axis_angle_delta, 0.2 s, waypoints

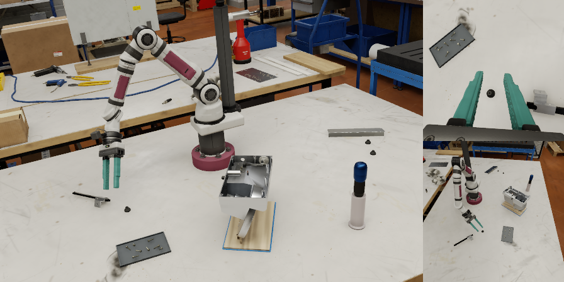R 153 -414 106, 61 -27 -75, -67 -69 -29, 34. Camera 1382 -471 818, -85 29 -45, 37 92 -10

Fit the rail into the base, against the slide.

position: -4.4 -2.1 -1.4; rotation: -0.70 0.59 -0.39 8.9
